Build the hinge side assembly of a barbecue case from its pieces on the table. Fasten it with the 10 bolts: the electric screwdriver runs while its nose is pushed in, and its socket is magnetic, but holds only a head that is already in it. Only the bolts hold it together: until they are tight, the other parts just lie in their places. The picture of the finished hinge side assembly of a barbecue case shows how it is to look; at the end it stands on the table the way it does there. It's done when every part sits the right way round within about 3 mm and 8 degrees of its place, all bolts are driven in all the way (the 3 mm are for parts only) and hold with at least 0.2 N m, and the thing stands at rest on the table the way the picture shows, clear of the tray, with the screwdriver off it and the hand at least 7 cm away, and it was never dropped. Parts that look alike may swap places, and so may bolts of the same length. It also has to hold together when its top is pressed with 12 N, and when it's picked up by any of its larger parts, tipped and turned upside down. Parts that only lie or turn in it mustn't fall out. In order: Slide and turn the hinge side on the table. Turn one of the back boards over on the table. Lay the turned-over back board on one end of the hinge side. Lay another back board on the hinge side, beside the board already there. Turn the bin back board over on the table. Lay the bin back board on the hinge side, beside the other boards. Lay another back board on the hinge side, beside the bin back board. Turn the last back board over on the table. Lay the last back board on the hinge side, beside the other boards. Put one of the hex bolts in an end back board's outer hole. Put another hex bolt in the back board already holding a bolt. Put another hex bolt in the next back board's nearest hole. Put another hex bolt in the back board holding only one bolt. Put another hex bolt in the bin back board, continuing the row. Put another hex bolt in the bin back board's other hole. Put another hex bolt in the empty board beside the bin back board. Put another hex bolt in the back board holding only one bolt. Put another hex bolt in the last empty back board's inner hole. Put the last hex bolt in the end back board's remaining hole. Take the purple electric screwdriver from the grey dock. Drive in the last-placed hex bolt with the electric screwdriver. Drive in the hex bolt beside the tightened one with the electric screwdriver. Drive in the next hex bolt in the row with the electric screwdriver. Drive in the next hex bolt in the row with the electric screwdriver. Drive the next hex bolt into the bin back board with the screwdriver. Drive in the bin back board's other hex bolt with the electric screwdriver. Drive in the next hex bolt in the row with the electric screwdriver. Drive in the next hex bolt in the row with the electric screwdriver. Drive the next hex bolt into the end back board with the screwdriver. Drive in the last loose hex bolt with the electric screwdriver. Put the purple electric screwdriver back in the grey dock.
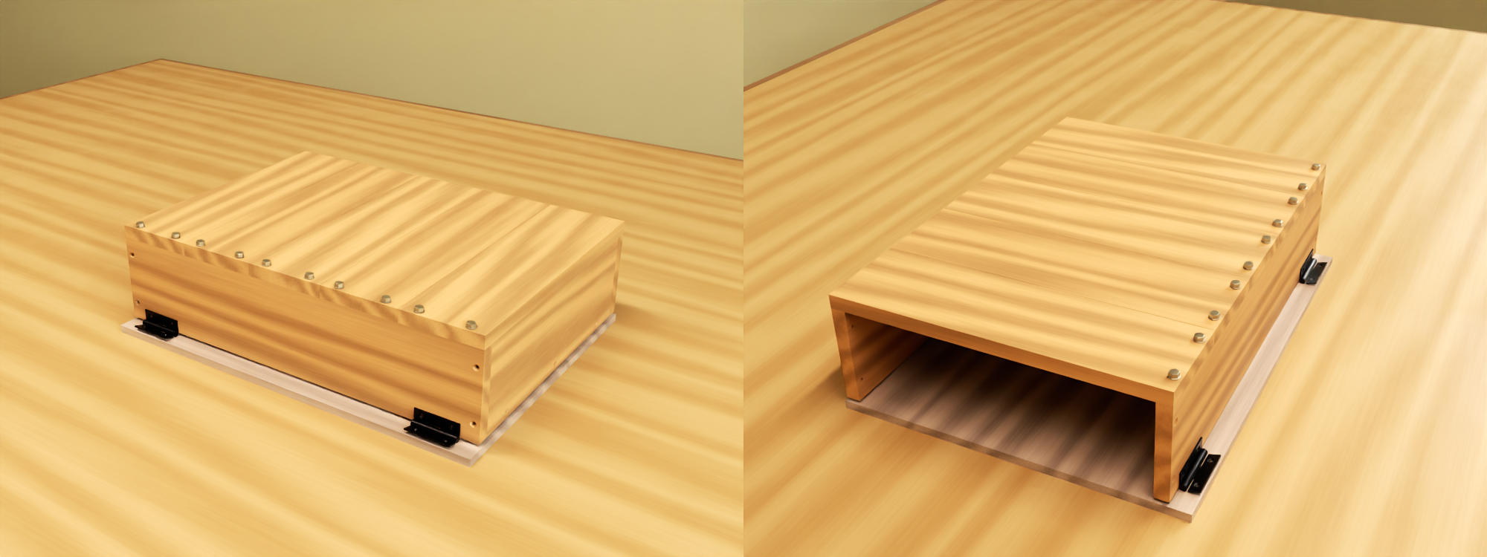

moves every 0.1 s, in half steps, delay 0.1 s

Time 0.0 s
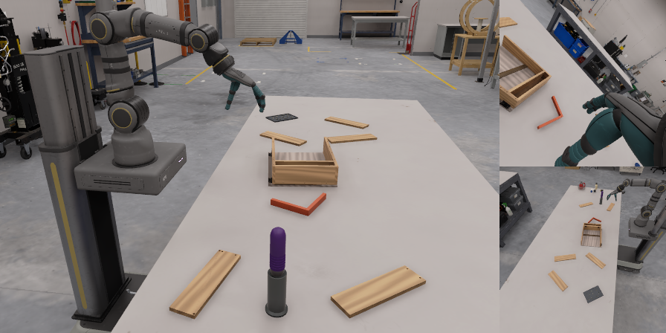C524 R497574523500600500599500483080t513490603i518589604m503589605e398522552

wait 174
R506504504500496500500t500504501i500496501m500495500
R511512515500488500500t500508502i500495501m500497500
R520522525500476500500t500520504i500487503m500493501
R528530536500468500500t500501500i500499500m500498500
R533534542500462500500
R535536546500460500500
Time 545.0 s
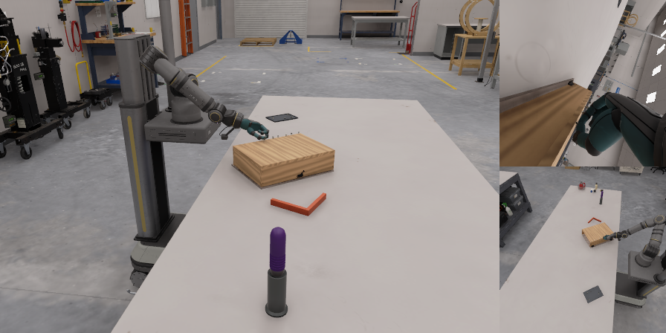C524 R515631614562542434573500569000t514535591i516545592m506537559e409557632

hold
hold
hold
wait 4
Ri500499500
Rt500499500i500501500
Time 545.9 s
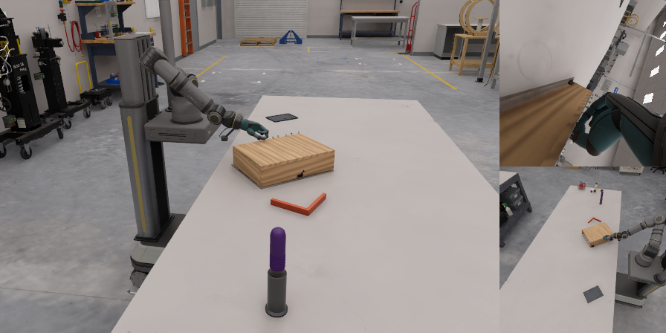C524 R515631613563540433573500569000t514535591i516545592m506537559e409557631

hold
Rt500497500i500503500
Rm500500501
Rm500500502
hold
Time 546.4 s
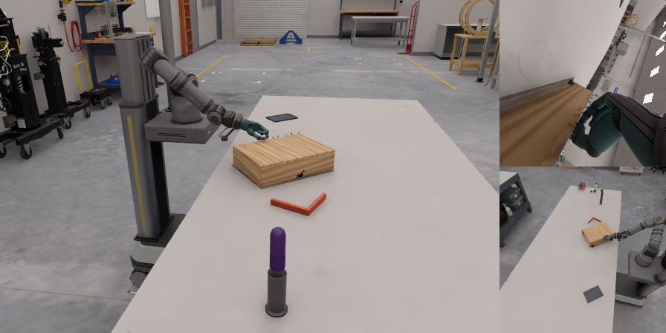C524 R515631613563540433573500569000t514533591i516547592m506537560e409557631

Rt500498500i499502500m500500502
Rt500496500i499504500
Rt500496500
hold
R500498500
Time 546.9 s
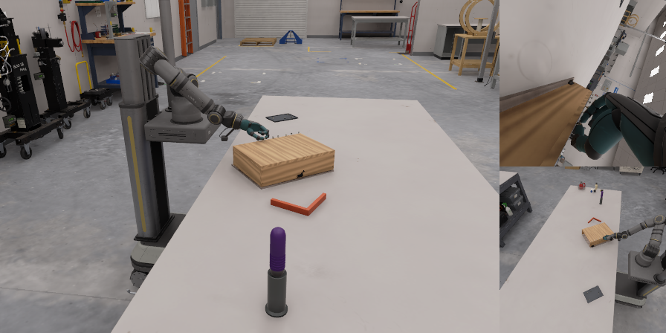C524 R515631613563540433573500569002t514529591i515551592m506537562e409557631

R496494506508500507500
R489488511515500513500
R491482511523500522500
R498482504528500528500
R504482496530500532500
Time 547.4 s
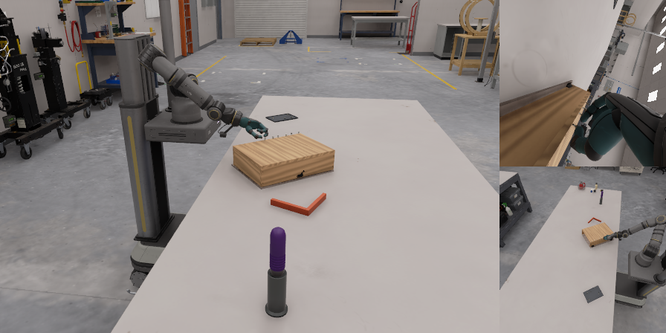C524 R513630615560549437573500569004t514528591i515551592m506537562e407555634

R505480492532500532500
R503480492530500530500
R502482494526500526500
R504490498519500517500
hold
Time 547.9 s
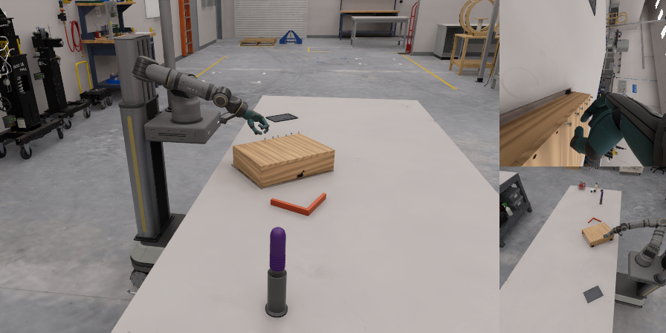C524 R513626615546574451573500569004t514528591i515551592m506537562e401566630

hold
R500500500
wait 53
R504500506502500502500
R510504529506502504500
R518506555511504509500
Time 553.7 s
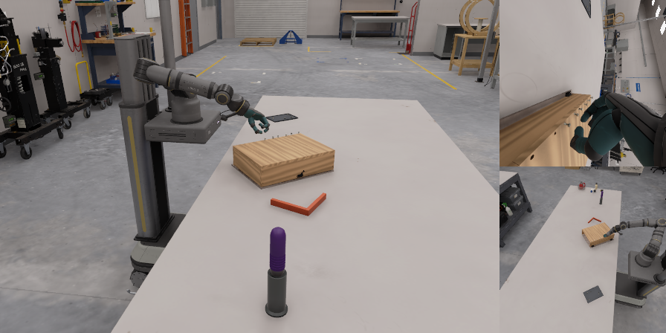C524 R513626615543578455573500569004t514528591i515551592m506537562e402567629

R527508582515508513500
R530508596519508515500
R533510606521508517500
R533512608523508518500
R533512610523510518500
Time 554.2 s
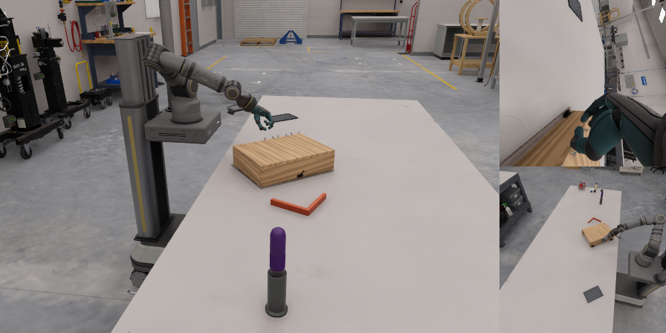C524 R518628633533587463576499565004t514528591i515551592m506537562e414553633

R533510608523510518500
R533510610523510518500
R533510608525508518500
R533512608525510518500
R533512608523510518500
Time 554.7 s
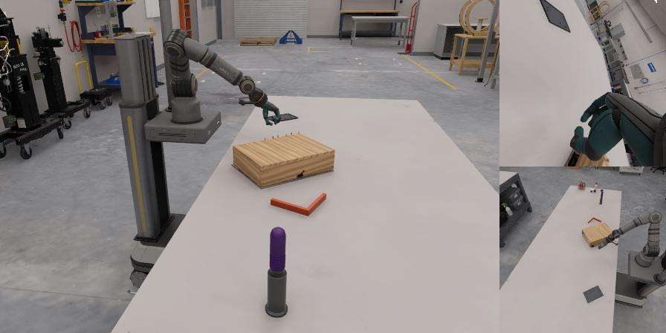C524 R526631658518596477581499559004t514528591i515551592m506537562e433543641

R531512608523510516500
R531512608523510516500
R531512608521510515500
R533512610519514513500
R533514612513518509500
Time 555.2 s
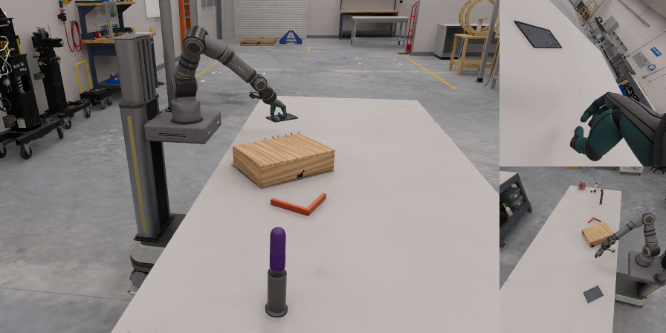C524 R533634683504600494586500552004t514528591i515551592m506537562e449541650

R531514610510522505500
R531512610506526502500
R529510606506528500500
R529510608504528498500
R529510606504528498500
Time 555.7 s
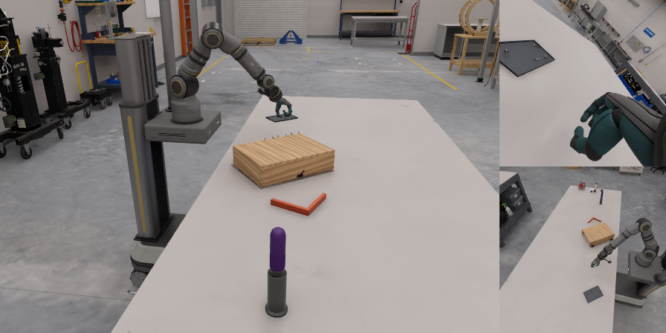C524 R540637709498600502593501536004t514528591i515551592m506537562e463538673

R529508608502528498500
R529508610504530498500
R531510612502530498500
R531512610502530500500
R529514606502528500500e502554596
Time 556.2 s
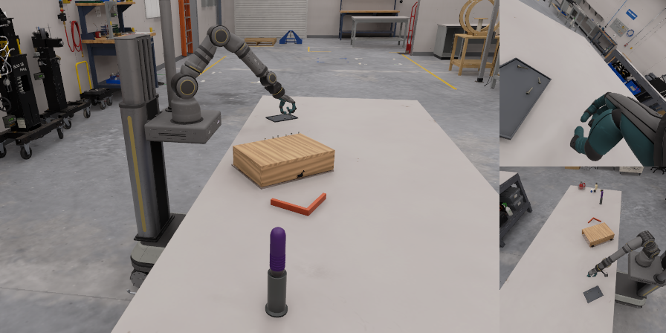C524 R547639733499600506599500513004t514528591i515551592m506537562e465543704

R526514600504528500500
R522518590502524498500
R519522575502522500500
R513532551502514500500
R506536528502508500500
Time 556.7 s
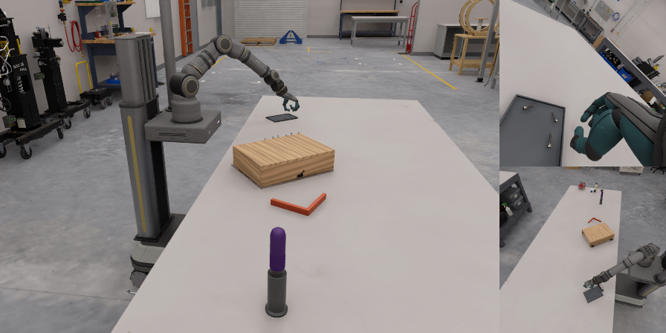C524 R553643756500600508600501493004t514528591i515551592m506537562e466555722

R501528510
hold
hold
hold
hold
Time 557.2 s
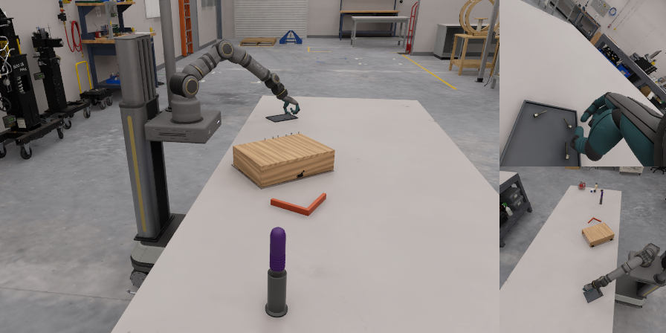C524 R554648759500600509599501489004t514528591i515551592m506537562e467561725

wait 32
Rt500501500i500499500
R502506504500498500500i500498500
R505516514500494500500
R505526516500492500500i500499500
R505526512
R502520506
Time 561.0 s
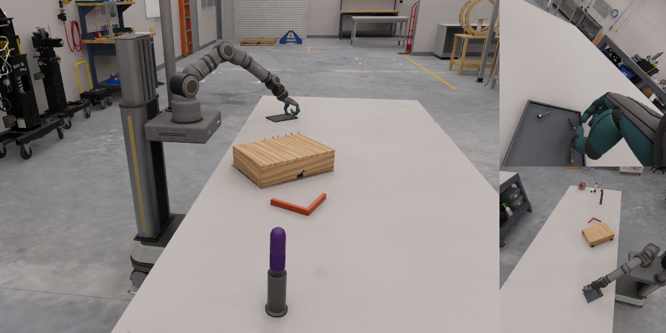C524 R555651761500600509600501492002t514529591i515550592m506537562e468563726

hold
hold
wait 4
R500500500
hold
hold
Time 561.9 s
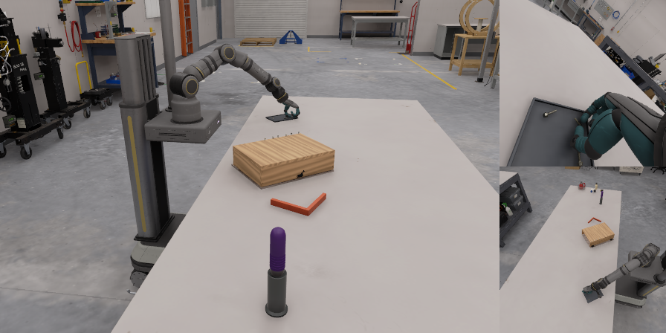C524 R555653762500600509600501493002t514529591i515550592m506537562e469565726

R500500498
R500502498
hold
R500502498i500499499
Rt501503498i501497498m500500499
Rt501504498i501496498m500500497
R500500498
Ri500498500m500500497
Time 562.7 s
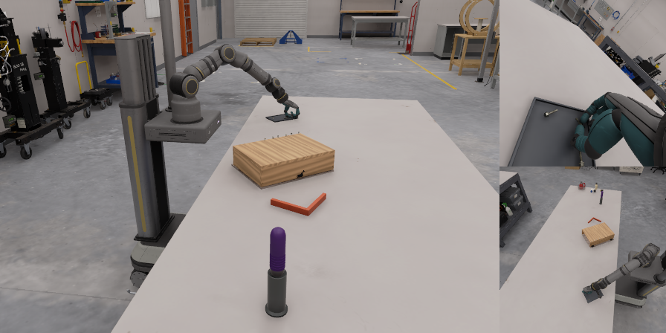C524 R555654762500600509600501493000t515531589i516547590m506537561e469565727

Rm500500497
Rt500501500i500499500
R500500498m500500497
Rt500501500i500499500
R500502498t500502500m500500498
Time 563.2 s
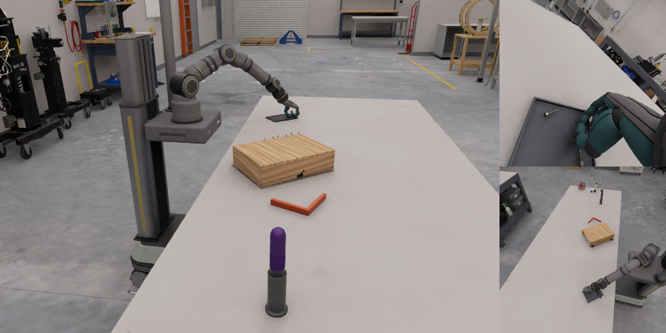C524 R555654762500600509600501493000t515533589i516545590m506537557e469565727

Ri500499500m500501498
Ri500498500
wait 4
Rt500502499
R500500498
hold
hold
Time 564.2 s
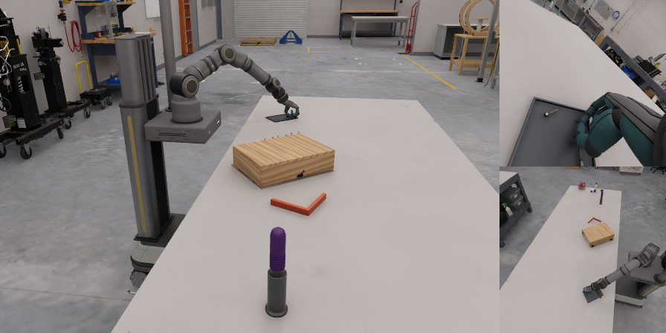C524 R555654762500600509600501493000t515533589i516545590m506538554e469566727

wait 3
Re491504509
Rt500502500
R498498500
R500494498
R500490498i501497499
